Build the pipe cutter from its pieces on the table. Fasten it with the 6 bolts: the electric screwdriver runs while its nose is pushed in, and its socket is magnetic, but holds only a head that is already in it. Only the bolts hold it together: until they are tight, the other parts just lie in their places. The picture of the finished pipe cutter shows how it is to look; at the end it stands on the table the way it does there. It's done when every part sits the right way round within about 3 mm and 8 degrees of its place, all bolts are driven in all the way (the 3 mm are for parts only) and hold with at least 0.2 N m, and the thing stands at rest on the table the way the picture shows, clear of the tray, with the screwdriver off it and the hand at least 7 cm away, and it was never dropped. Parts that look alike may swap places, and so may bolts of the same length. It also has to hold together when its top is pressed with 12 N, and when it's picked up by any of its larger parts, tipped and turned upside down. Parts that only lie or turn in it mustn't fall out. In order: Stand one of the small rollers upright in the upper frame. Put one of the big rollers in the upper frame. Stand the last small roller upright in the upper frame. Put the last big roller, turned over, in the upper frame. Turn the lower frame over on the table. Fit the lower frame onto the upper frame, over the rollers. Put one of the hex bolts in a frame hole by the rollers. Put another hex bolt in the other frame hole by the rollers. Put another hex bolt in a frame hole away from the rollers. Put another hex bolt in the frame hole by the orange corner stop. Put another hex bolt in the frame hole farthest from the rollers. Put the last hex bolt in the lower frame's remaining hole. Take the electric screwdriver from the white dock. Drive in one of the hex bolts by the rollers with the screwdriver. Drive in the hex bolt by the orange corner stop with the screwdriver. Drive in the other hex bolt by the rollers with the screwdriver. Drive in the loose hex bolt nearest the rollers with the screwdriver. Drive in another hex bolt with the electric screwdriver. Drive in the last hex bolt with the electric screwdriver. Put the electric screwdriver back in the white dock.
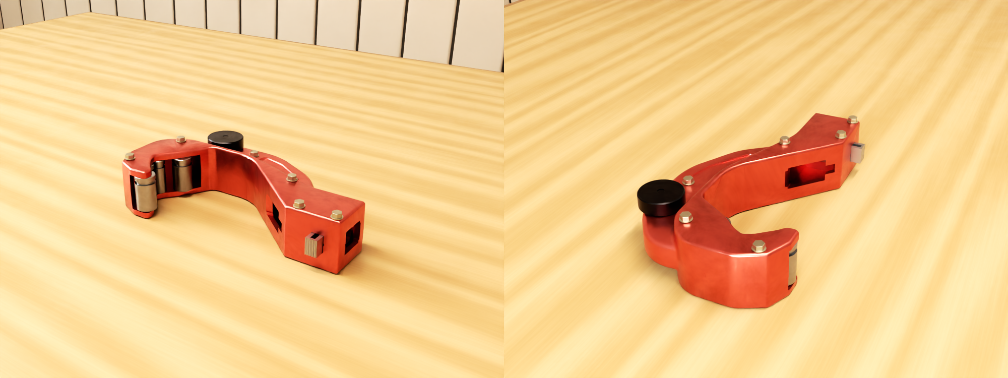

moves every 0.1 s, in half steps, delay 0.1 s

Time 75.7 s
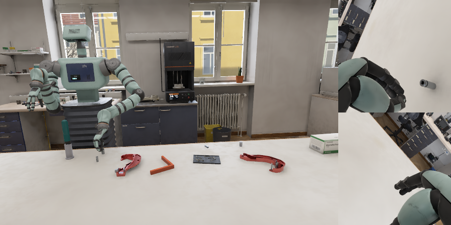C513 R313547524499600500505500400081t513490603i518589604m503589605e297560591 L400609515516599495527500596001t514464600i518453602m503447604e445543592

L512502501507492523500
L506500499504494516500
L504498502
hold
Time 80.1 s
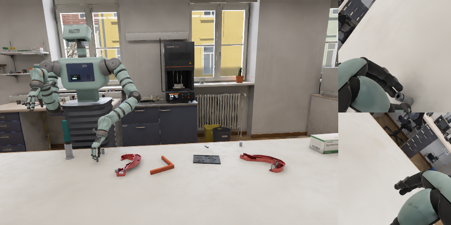C513 R313547524499600500505500400081t513490603i518589604m503589605e297559591 L393619514500600500521500598019t513476604i518446605m503445605e438546591

Li500505500m500505500
Lt500497500i500505500m500505500
Lt500497500i500505500m500505500
Lt500497500i500505500m500505500
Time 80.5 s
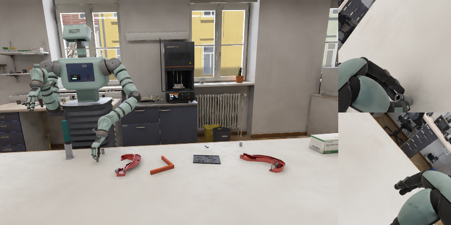C513 R313547524499600500505500400081t513490603i518589604m503589605e297559591 L393619514500600500521500598010t513473604i518451606m503451605e438546591

Lt500501500i500501500m500505500
Lm500505500
Lt500496499i500504498m500500499
Lt500493498i500505498
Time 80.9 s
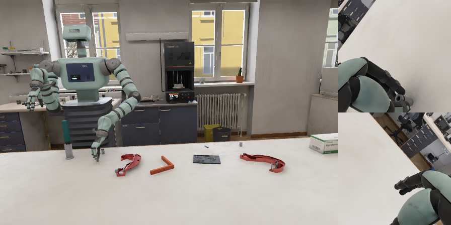C513 R313547524499600500505500400081t513490603i518589604m503589605e297559591 L393619514500600500521500598008t513474604i518452606m503456606e438546591

Lt500492498
hold
Lt501495499m500502500
Lt502495499
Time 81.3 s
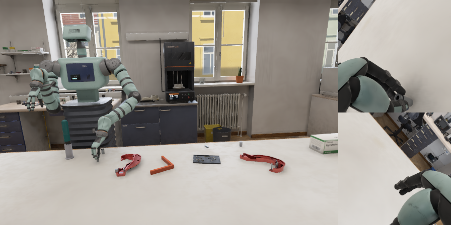C513 R313547524499600500505500400081t513490603i518589604m503589605e297559591 L393619514500600500521500598006t512472604i518453605m503454605e438546591

hold
hold
Lm500501499
hold
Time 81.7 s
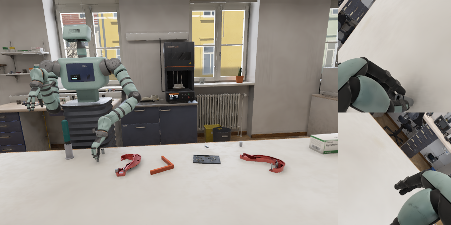C513 R313547524499600500505500400081t513490603i518589604m503589605e297559591 L393619514500600500521500598006t513472604i518453605m503455605e438546591

hold
hold
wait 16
L498492502
L498476502
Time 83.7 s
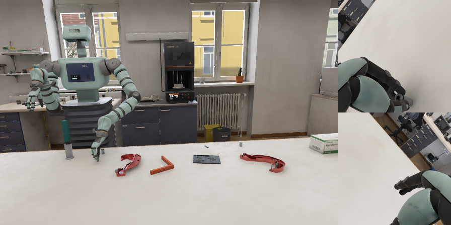C513 R313547524499600500505500400081t513490603i518589604m503589605e297559591 L393619514500600500521500598006t513472604i518453605m503455605e438546591

L498458504
L498442504
L504436504500498500500
L523438504500494500500i499504499
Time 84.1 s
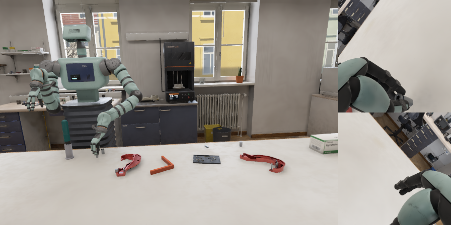C513 R313547524499600500505500400081t513490603i518589604m503589605e297559591 L392612514500600500521500598005t513472604i518453605m503455605e442544591

L545448507500490500500
L572470512500484500500
L593490518500480500500e546476533
L595500522500478500500
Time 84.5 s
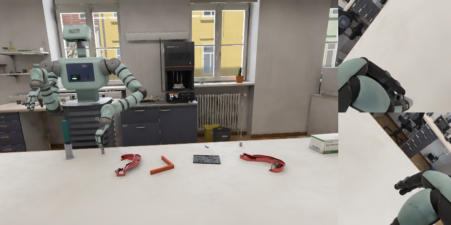C513 R313547524499600500505500400081t513490603i518589604m503589605e297559591 L402601515500600500513500599005t513472604i518453606m503455605e450539595

L591502522500478500500
L587502521500478498500
L587506519502478498500
L583514519502480500500
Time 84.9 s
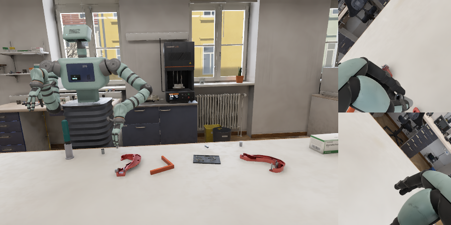C513 R313547524499600500505500400081t513490603i518589604m503589605e297560591 L423602520500600500496500600005t513472604i517453606m503455605e458535604

L574518516500484500500
L545518509500490498500
L514516502
L500508500
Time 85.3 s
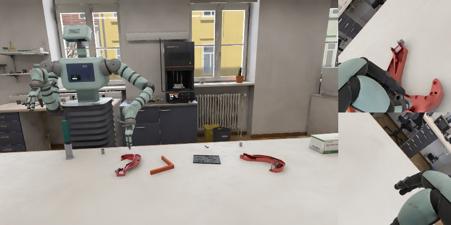C513 R313547524499600500505500400081t513490603i518589604m503589605e297560591 L438606523500600500485500599005t513472604i517453606m503455605e461533608

hold
L498496502
hold
hold
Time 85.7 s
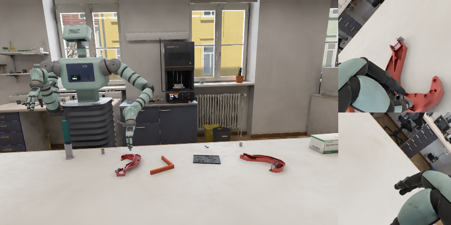C513 R313547524499600500505500400081t513490603i518589604m503589605e297560591 L439608523501600501484500599005t513472604i517453606m503455605e461534608

hold
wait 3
Lm501500500
Lt500494498
hold
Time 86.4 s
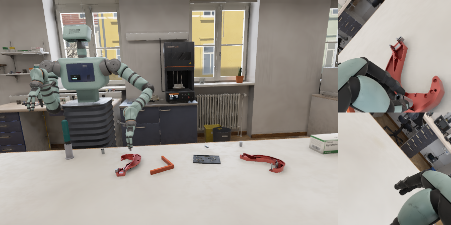C513 R313547524499600500505500400081t513490603i518589604m503589605e297560591 L439608523501600501484500599006t513472604i517453606m504455605e461534608

Lm500501500
Lt500495499
hold
Lt501495499
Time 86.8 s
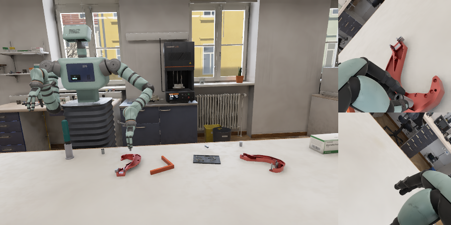C513 R313547524499600500505500400081t513490603i518589604m503589605e297560591 L439608523501600501484500599006t512471604i517453606m504454605e461534608

hold
hold
L494498499498500500500
L489500493496500502500
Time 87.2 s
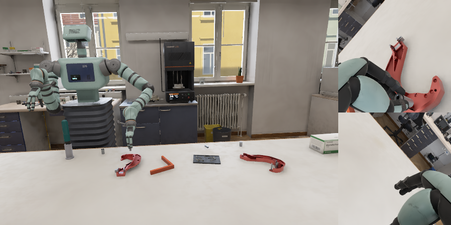C513 R313547524499600500505500400081t513490603i518589604m503589605e297560591 L439608523501600500484500599006t513471604i517453606m504454605e461534608

L485502488494500505500
L480506482494500505500
L484514486496500504500
L491522495
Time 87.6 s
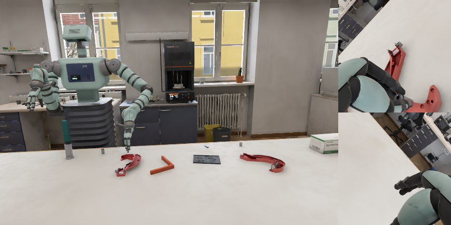C513 R313547524499600500505500400081t513490603i518589604m503589605e297560591 L435610519497600497484502599006t513471604i517453606m504454605e458537607

L496524500
L496524502
L496518502
L496512502
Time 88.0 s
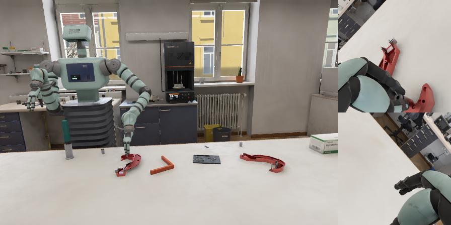C513 R313547524499600500505500400081t513490603i518589604m503589605e297560591 L435616519496600497484502599006t513471604i517453606m504454606e455540606

L496506502
hold
hold
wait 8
Lm500502499
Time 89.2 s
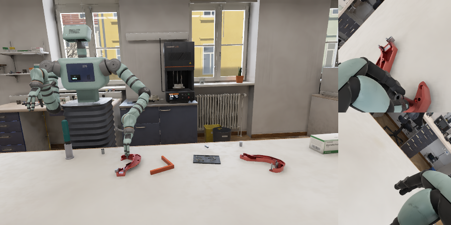C513 R313547524499600500505500400081t513490603i518589604m503589605e297560591 L434618519497600497484503599006t513471604i517453606m504454606e454541606

hold
hold
hold
Lm500501499
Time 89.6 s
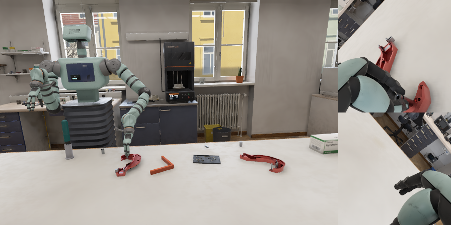C513 R313547524499600500505500400081t513490603i518589604m503589605e297560591 L434618519497600497484503599005t513471604i517453606m504454605e454541606

hold
Lt501495499
hold
L500496502
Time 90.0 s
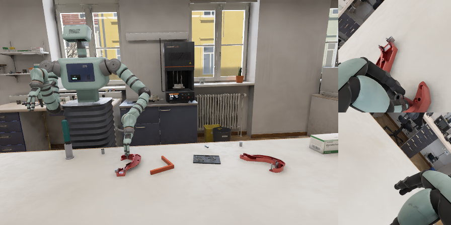C513 R313547524499600500505500400081t513490603i518589604m503589605e297560591 L434618519497600497484503599005t513471604i517453606m504454605e454541606

L502494504
L502494504e506492497
hold
L500496502
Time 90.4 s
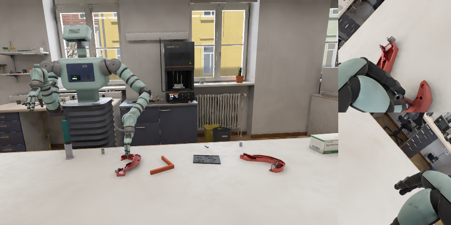C513 R313547524499600500505500400081t513490603i518589604m503589605e297560591 L435617519497600497484503599005t513471604i517453606m504454605e455540606

hold
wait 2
Lm500501500
hold
hold
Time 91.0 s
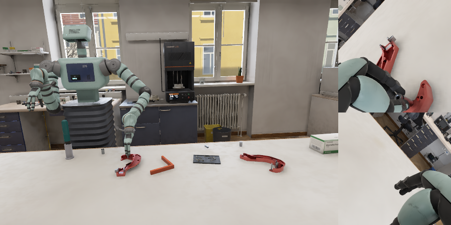C513 R313547524499600500505500400081t513490603i518589604m503589605e297560591 L435617519497600497484503599005t513471604i517453606m504454605e455540605

hold
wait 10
L496496502
hold
hold
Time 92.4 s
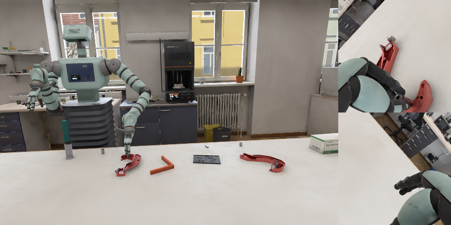C513 R313547524499600500505500400081t513490603i518589604m503589605e297560591 L435617519497600497484503599005t513471604i517453606m503454605e455540606

L498498502
L498500502
L498500502
hold
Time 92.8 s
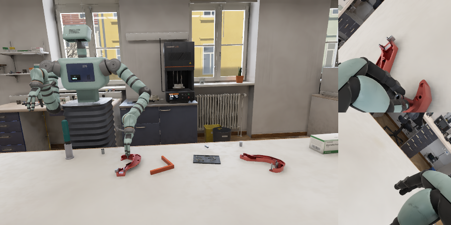C513 R313547524499600500505500400081t513490603i518589604m503589605e297560591 L435618519497600497484503599005t513471604i517453606m504454605e455540606

hold
hold
hold
hold
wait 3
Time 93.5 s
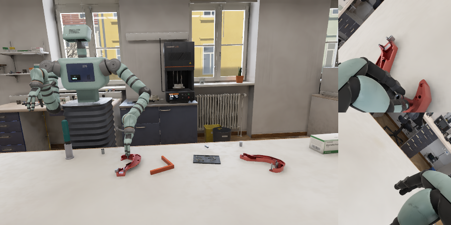C513 R313547524499600500505500400081t513490603i518589604m503589605e297560591 L435618519497600497484503599005t513471604i517453606m504454605e455540606

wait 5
Li500504499
hold
hold
hold
hold
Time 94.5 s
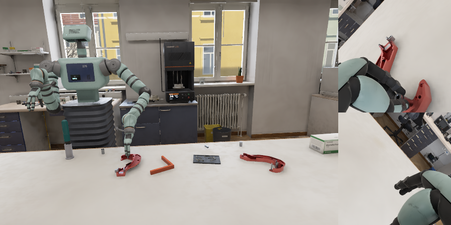C513 R313547524499600500505500400081t513490603i518589604m503589605e297560591 L435618519497600497484503599005t513471604i518453606m504454605e455540606

L500498502t500496499i500503499
Lt500499500i500501500m500501500
L498496502t500501500i500499500m500499500
Lt500501500i500499500m500498500
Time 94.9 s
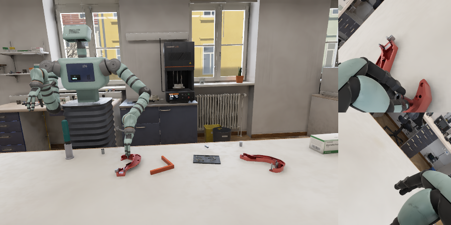C513 R313547524499600500505500400081t513490603i518589604m503589605e297560591 L435618519497600497484503599006t513472605i518452606m503454605e455540606

Lt500502500i500498500m500497500
Lt500503500i500497500m500497500
Lt500505500i500494500m500494500
Lt500504500i500494499m500494500
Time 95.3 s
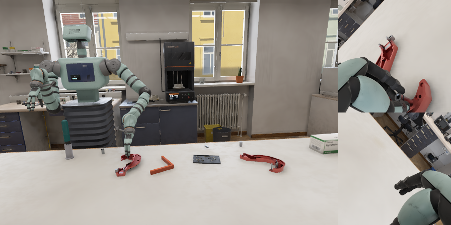C513 R313547524499600500505500400081t513490603i518589604m503589605e297560591 L435618519497600497484503599011t513474605i518450606m503451605e455540606

Lt500501500
Li500498500
hold
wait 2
L498494500
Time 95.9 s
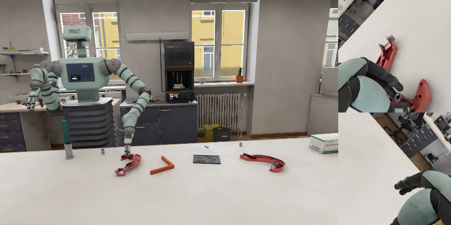C513 R313547524499600500505500400081t513490603i518589604m503589605e297560591 L435618519497600497484503599019t513476605i518445606m503446605e455540606

L498492500
L498484502
L500476504t500501500i500499500m500498500
L517472510t500503500i500498500m500497500
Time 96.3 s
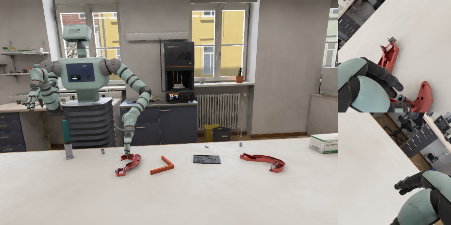C513 R313547524499600500505500400081t513490603i518589604m503589605e297560591 L435616519497600497484503599018t513476605i518445606m503446605e455540606

L536470518
L538476520
L532484517
L517490510
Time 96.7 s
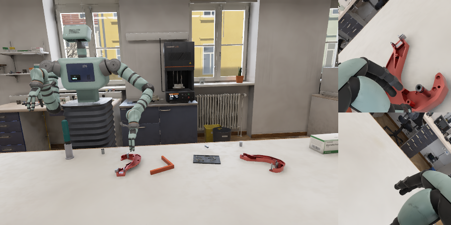C513 R313547524499600500505500400081t513490603i518589604m503589605e297560591 L442611522497600497484503599024t513479605i518443606m503443605e461535609

hold
hold
hold
hold
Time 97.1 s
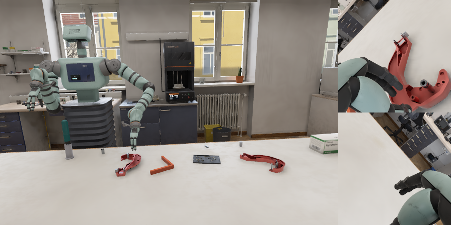C513 R313547524499600500505500400081t513490603i518589604m503589605e297560591 L444611523497600497484503599024t512479605i518443606m503443605e462533610

hold
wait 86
L498494502t500501500i500498500m500498500
L492480505500502500500t500503500i500497500m500497500
L481470510500508498500
